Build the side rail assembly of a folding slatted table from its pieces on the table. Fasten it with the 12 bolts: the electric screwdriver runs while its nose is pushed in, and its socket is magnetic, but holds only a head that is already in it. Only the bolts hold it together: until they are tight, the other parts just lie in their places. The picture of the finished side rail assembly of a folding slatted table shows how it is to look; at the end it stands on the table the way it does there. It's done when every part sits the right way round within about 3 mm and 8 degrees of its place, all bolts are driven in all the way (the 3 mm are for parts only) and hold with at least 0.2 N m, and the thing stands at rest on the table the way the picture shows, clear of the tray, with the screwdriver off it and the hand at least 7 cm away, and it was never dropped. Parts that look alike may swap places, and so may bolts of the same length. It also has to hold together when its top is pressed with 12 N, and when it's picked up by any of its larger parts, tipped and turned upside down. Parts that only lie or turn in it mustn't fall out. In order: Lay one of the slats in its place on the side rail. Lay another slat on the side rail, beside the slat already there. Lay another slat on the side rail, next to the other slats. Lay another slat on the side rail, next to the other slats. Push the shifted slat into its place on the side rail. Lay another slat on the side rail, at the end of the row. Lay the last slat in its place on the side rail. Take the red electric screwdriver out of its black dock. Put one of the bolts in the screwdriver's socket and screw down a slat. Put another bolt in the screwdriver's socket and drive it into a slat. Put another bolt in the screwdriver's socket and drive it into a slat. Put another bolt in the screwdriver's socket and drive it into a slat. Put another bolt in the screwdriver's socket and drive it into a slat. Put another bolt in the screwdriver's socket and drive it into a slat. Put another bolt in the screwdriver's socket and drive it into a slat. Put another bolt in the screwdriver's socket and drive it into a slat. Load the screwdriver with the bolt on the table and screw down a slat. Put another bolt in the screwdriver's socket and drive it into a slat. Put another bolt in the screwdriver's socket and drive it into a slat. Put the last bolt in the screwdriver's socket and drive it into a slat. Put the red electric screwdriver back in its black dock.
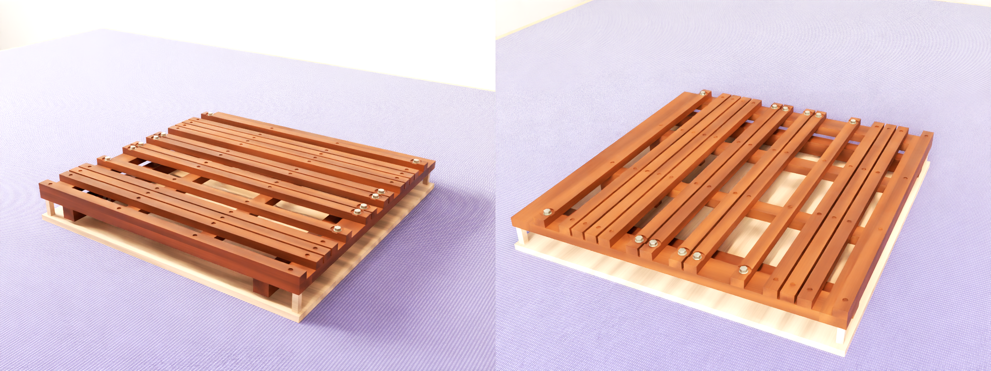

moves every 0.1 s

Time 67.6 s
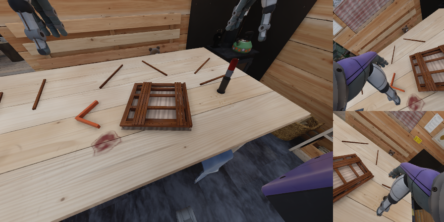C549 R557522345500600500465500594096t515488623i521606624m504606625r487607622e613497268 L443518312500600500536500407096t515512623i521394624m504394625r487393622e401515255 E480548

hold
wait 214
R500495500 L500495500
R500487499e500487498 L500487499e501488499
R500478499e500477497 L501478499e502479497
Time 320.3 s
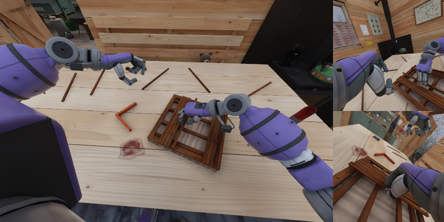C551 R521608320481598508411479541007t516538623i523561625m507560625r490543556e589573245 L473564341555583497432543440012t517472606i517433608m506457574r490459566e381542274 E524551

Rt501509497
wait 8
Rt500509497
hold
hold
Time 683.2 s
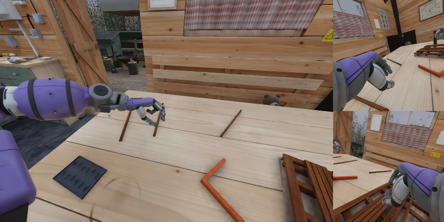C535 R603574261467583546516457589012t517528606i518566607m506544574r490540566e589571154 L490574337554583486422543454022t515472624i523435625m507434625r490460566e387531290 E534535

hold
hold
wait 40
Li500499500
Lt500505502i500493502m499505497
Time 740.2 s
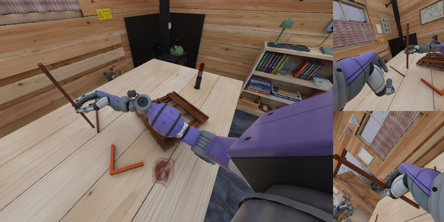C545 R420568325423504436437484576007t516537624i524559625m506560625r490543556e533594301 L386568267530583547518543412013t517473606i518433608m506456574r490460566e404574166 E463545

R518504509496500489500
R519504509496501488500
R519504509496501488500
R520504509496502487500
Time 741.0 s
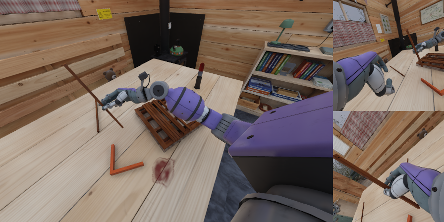C545 R438573333425524439442519579007t516537624i524559625m506560625r490543556e552583312 L386568267531583547518543412013t517473606i518433608m506456574r490460566e404574166 E463545

R528505513494504483500
R530505513494505482500
R531506513494506481500
R534506515494507479500
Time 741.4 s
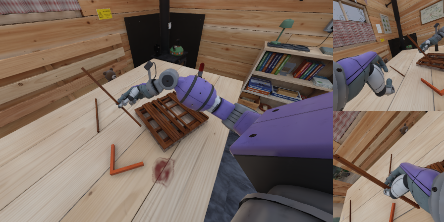C545 R452576339428538442457540581007t516537624i524559625m506560625r490543556e561575316 L386568267530583547518543412013t517473606i518433608m506456574r490460566e404574166 E463545

R536507516494508479500
R536508517494509479500
R535508517494510479500
R535507517494511479500t502508497
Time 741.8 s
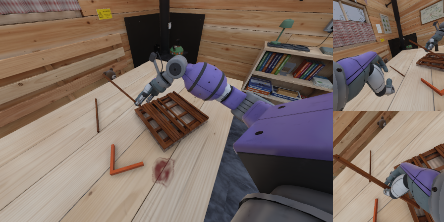C545 R467580346434554448483557580007t516537624i524559625m506560625r490543556e567566320 L386568267530583547518543412013t517473606i518433608m506456574r490460566e404574166 E463545

R535507516495512480500
R535507515495513480500
R534508515496513480500
R535509515496514481500
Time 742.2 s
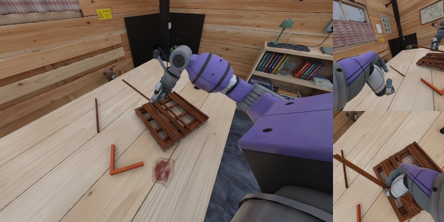C545 R482584353442568455516563576007t516537623i524559625m506560625r490543556e570559322 L386568267530583547518543412013t517473606i518433608m506456574r490460566e404574166 E463545

R536509515496515481500
R536509514497516482500
R536509515498516482500
R536510515498517482500e502491503
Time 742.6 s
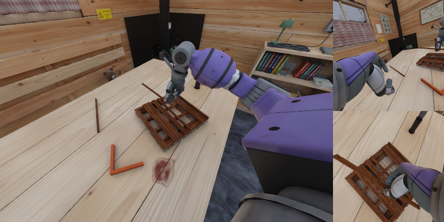C545 R499588359452580465549558565007t516537623i524559625m506560625r490543556e572555322 L386568267530583547518543412013t517473606i518433608m506456574r490460566e404574166 E463545

R533511514499517484500
R528517513499514487500 L500500500
R522524511499511489500
R513528506500507493500
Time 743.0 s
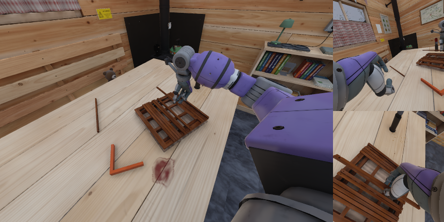C545 R509594364460587471569549553007t516537623i524559625m506560625r490543556e572554323 L386567267530583547518543412013t517473606i518433608m506456574r490460566e404573166 E463545

R507527502
R502525500500501499500
R500524500m500497498
R499521500
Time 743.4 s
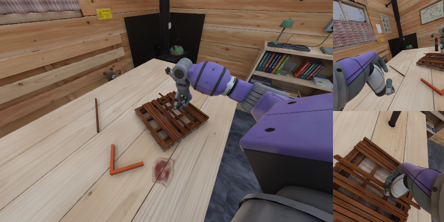C545 R511606365462588472572547551007t516537623i524559625m506560625r490543556e572557321 L386567267530583547518543412013t517473606i518433608m506456574r490460566e404573166 E463545

R499517501t501508498
R499511500m500497499
hold
hold
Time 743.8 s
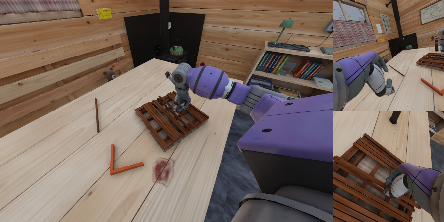C545 R511610365462588472572547551007t516537624i524559625m507560625r490543556e572559321 L386567267530583547518543412013t517473606i518433608m506456574r490460566e404573166 E463545

hold
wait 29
Rm500498499
Rt500508497
hold
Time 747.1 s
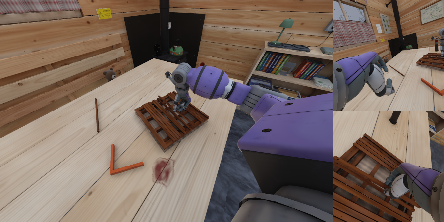C545 R511610365462588472572547551007t516537624i524559625m507560625r490543556e572559321 L386567267530583547518543412013t517473606i518433608m506456574r490460566e404573166 E463545

Rt501508497
Rm499497499
hold
hold
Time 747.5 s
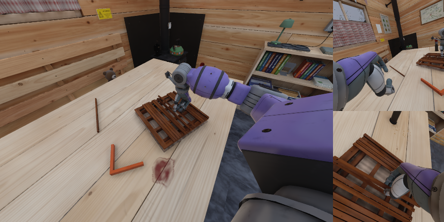C545 R511610365462588472572547551007t515537623i524559625m506560625r490543556e572559321 L386567267530583547518543412013t517473606i518433608m506456574r490460566e404573166 E463545

Rm500496499
hold
hold
Rm500497499
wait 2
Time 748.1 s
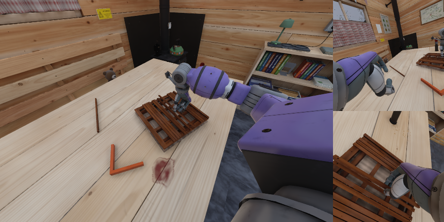C545 R511610365462588472572547551007t516537623i524559625m507560625r490543556e572559321 L386567267530583547518543412013t517473606i518433608m506456574r490460566e404573166 E463545

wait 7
Rt502508498
hold
hold
hold
hold
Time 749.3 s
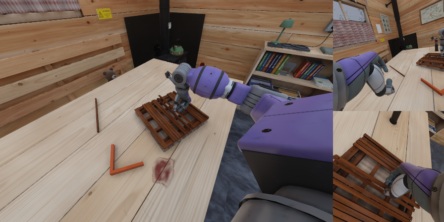C545 R511610365462588472572547551007t516537624i524559625m507560625r490543556e572559321 L386567267530583547518543412013t517473606i518433608m506456574r490460566e404573166 E463545

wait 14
Rt501508497
hold
hold
hold
hold
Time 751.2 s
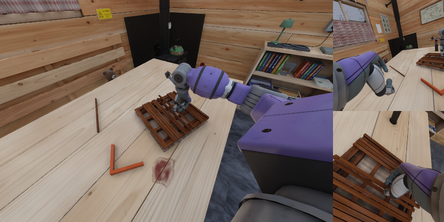C545 R511610365462588472572547551007t516537623i524559625m507560625r490543556e572559321 L386567267530583547518543412013t517473606i518433608m506456574r490460566e404573166 E463545

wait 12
Rm500496498
hold
hold
Rm499497499
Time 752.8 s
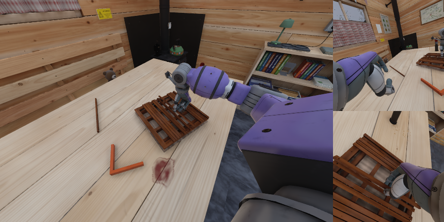C545 R511610365462588472572547551007t516537624i524559625m507560625r490543556e572559321 L386567267530583547518543412013t517473606i518433608m506456574r490460566e404573166 E463545

hold
hold
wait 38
Rt501507498
hold
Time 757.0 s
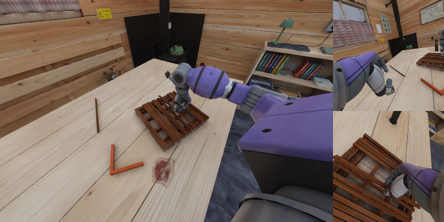C545 R511610365462588472572547551007t516537624i524559625m506560625r490543556e572559321 L386567267530583547518543412013t517473606i518433608m506456574r490460566e404573166 E463545

hold
Rt501508497m500496498
hold
hold
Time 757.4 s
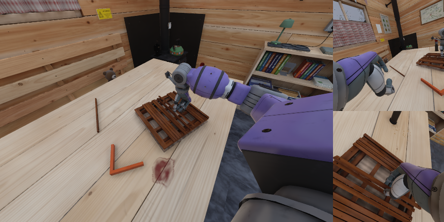C545 R511610365462588472572547551007t516537623i524559625m507559624r490543556e572559321 L386567267530583547518543412013t517473606i518433608m506456574r490460566e404573166 E463545

Rm500497499
hold
hold
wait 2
Rt501508498
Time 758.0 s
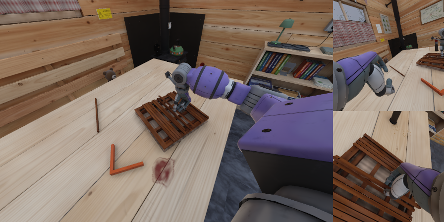C545 R511610365462588472572547551007t516537623i524559625m507559625r490543556e572559321 L386567267530583547518543412013t517473606i518433608m506456574r490460566e404573166 E463545

hold
hold
hold
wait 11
Rt501509497
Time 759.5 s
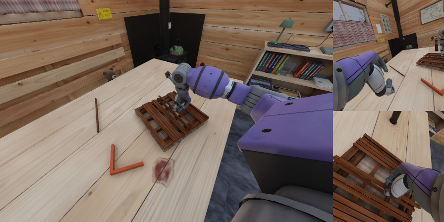C545 R511610365462588472572547551007t516537624i524559625m507559625r490543556e572559321 L386567267530583547518543412013t517473606i518433608m506456574r490460566e404573166 E463545

hold
hold
hold
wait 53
R500501501499501500500
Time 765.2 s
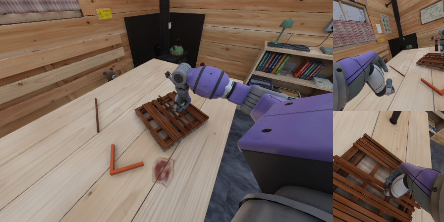C545 R511610365462588472572547551007t516537624i524559625m507560625r490543556e572559321 L386567267530583547518543412013t517473606i518433608m506456574r490460566e404573166 E463545

R500502503496502501500
R500503503495502501500
R500504502
R500504501499501500500t502509497
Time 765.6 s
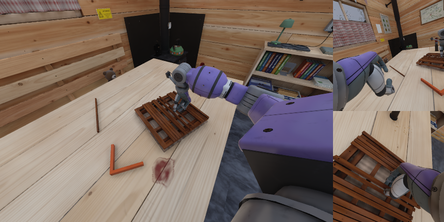C545 R511612366460586469573550547007t516537624i524559625m507560625r490543556e570560321 L386567267530583547518543412013t517473606i518433608m506456574r490460566e404573166 E463545

R500503500
R500503500
hold
R500502500
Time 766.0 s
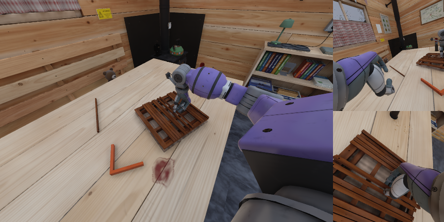C545 R511613366460586469573550546007t516537624i524559625m507560625r490543556e570560321 L386567267530583547518543412013t517473606i518433608m506456574r490460566e404573166 E463545

hold
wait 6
Rt501508498
hold
hold
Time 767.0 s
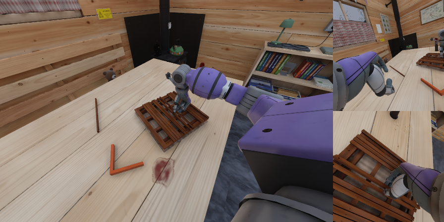C545 R511613366460586469573550546007t516537624i524559625m507560625r490543556e570560321 L386567267530583547518543412013t517473606i518433608m506456574r490460566e404573166 E463545

Rt501509497
hold
hold
hold
hold
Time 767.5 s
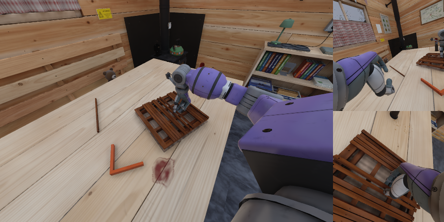C545 R511613366460586469573550546007t516537624i524559625m507560625r490543556e570560321 L386567267530583547518543412013t517473606i518433608m506456574r490460566e404573166 E463545

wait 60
R500499500
R500497501t500509497
R500496501
R500496500
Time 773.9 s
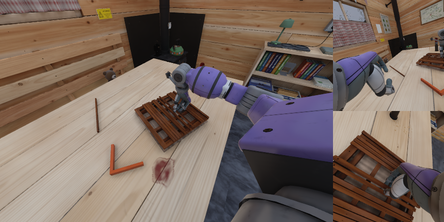C545 R511612366460586469573550546007t515537624i524559625m507560625r490543556e570560321 L386567267530583547518543412013t517473606i518433608m506456574r490460566e404573166 E463545

R500497500t501509497
hold
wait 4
Rt502509497
hold
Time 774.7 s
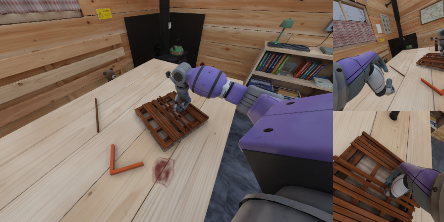C545 R511611366460586469573550546007t516537624i524559625m507560625r490543556e570560321 L386567267530583547518543412013t517473606i518433608m506456574r490460566e404573166 E463545

hold
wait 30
R500500499
R499501498
R499502498
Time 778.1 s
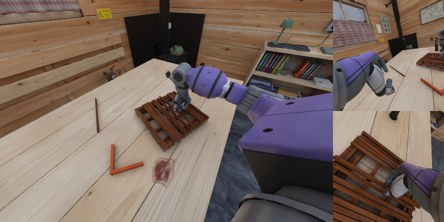C545 R511612365460586469573550546007t516537624i524559625m507560625r490543556e570560321 L386567267530583547518543412013t517473606i518433608m506456574r490460566e404573166 E463545

R500503499
R500503500
hold
R500501500
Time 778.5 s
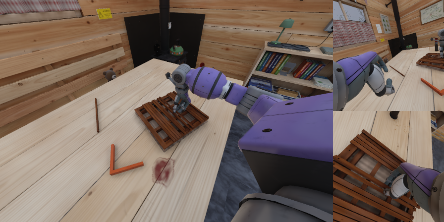C545 R510613365460586469573550546007t516537624i524559625m507560625r490543556e570560321 L386567267530583547518543412013t517473606i518433608m506456574r490460566e404573166 E463545

R500501500
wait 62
Rt501510497
hold
hold
hold
hold
hold
hold
hold
hold
hold
hold
hold
Rt501505498i499497499m500498499
Rt500501500i500499500m500499500
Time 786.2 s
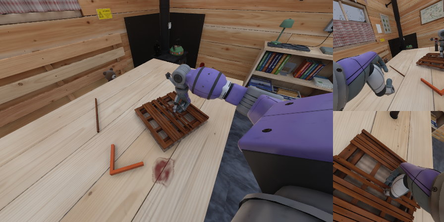C545 R510613365460586469573550546007t516537624i524559625m507560625r490543556e570560321 L386567267530583547518543412013t517473606i518433608m506456574r490460566e404573166 E463545

Rt500499500i500501500m500501500
R500499500t500498500i500502500m500502500
hold
hold
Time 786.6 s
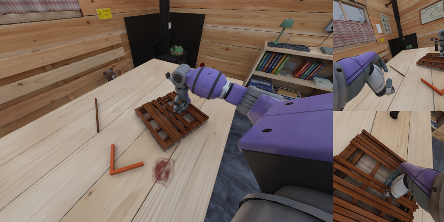C545 R510613365460586469573550546011t516535624i524561625m507562625r490543556e570560321 L386567267530583547518543412013t517473606i518433608m506456574r490460566e404573166 E463545

Rt500499500i500501500
Rt500498500r500498504
R500499501t500497500i500501500m499501500r500497506
R501498501i500501500r500498507
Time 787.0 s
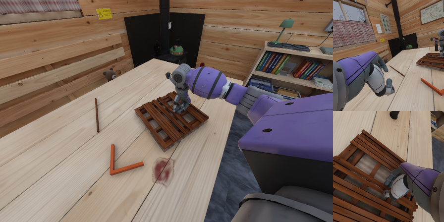C545 R511612365460586469573550546014t516533624i524562625m507562625r490541559e570560321 L386567267530583547518543412013t517473606i518433608m506456574r490460566e404573166 E463545

R501496500t500498500r500499506
R501493500
R501488501t500498500i500502500m500501500r500500503
R501483502
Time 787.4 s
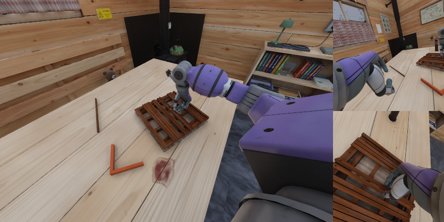C545 R511609366460586469573550546018t515531624i524563625m506563625r490540565e570559321 L386567267530583547518543412013t517473606i518433608m506456574r490460566e404573166 E463545

R502481502t500497500i500502500m500502500r500500501
R502483501
R502488501i500501500
hold
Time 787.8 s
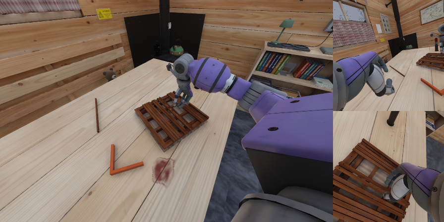C545 R512602366460586469573550546021t515528624i524565625m506565625r490540566e571557322 L386567267530583547518543412013t517473606i518433608m506456574r490460566e404573166 E463545

hold
hold
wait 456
R499504500t500502500i500499500m500499500e501497500
R498511500502499501500t500508499i499496499m500497499r500500498
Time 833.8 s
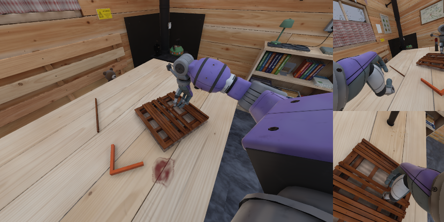C545 R512603366460586469573550547021t515528624i524565625m506565625r490540566e571556322 L386567267530583547518543412013t517473606i518433608m506456574r490460566e404573166 E463545

R498516501503498502500t501515496i499492498m500493498r500500497
R498518500502498502500t502523492i498488497m500489496r500500497
R498512500502499502500t502518493i499491497r500500497
R499506500t499488504i501505502m500505502r500500503
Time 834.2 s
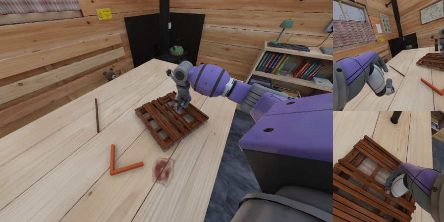C545 R511610367459586471570551550000t516547619i522556623m506555622r490540563e572558321 L386568267530583547518543412013t517473606i518433608m506456574r490460566e404574166 E463545

hold
Rm500507503
hold
hold
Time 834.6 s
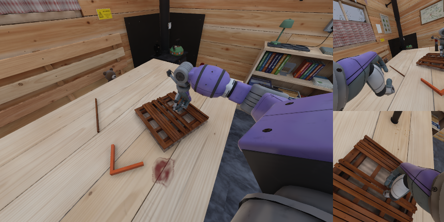C545 R511610367458586471570551550016t515531624i523562625m506563625r490540566e572558321 L386568267530583547518543412013t517473606i518433608m506456574r490460566e404574166 E463545

hold
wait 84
R500502500
R499504499
R499506499
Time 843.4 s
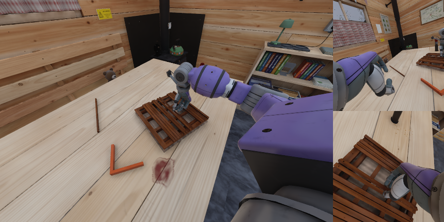C545 R511611367458586471570551550017t515531624i523562625m506563625r490540566e572559321 L386568267530583547518543412013t517473606i518433608m506456574r490460566e404574166 E463545

R499507499
R499507499
R499507499
hold
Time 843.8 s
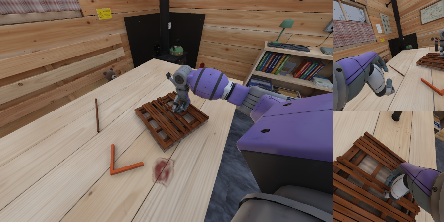C545 R510614366458586471570551550017t515531624i523562625m506563625r490540566e572560320 L386568267530583547518543412013t517473606i518433608m506456574r490460566e404574166 E463545

R500502500
Rt500502500i500499500m500499500
Rt500504499
Rt500508498i500496499m500497499r500500498
Rm500497499r500500497
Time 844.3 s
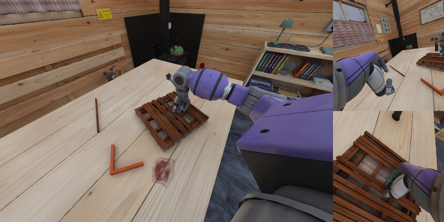C545 R510614366458586471570551550011t515535624i524560625m506561625r490541565e572560320 L386568267530583547518543412013t517473606i518433608m506456574r490460566e404574166 E463545

hold
Rr500500497
Rr500500497
Rt500503500i500498500m500499500
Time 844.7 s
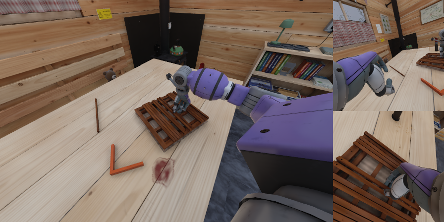C545 R510614366458586471570551550007t515537623i524559625m506560624r490541561e572560320 L386568267530583547518543412013t517473606i518433608m506456574r490460566e404574166 E463545

Rt500503499r500501497
Rm500499500
Ri499498500m500498500
Rt500502500
hold
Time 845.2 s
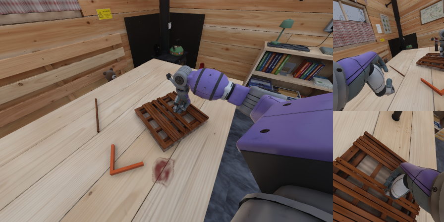C545 R510614366458586471570551550002t515540622i523557625m506557624r490542559e572560320 L386568267530583547518543412013t517473606i518433608m506456574r490460566e404574166 E463545

hold
Rt500502500i500499499
Rm500499500
Ri500499500
Ri500499500
hold
